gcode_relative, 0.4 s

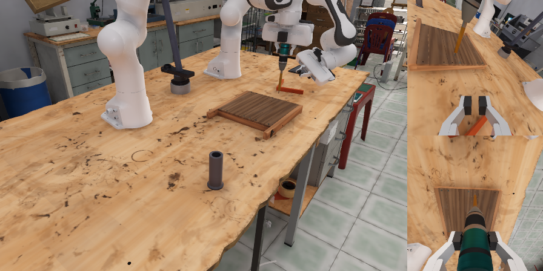R 467 121 247, 0 0 -100, 100 0 0, 35. L 497 280 118, -55 -79 -27, -81 41 43, 10. Camera 935 -1072 560, -51 70 -50, 80 59 0

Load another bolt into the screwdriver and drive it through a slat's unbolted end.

T1 G91 G1 X-0.3 Y0.2 Z-13.5 A0.0 B0.0 C0.0 S0.3
T2 G91 G1 X-37.9 Y84.3 Z-11.1 A18.1 B3.2 C19.7 S9.9
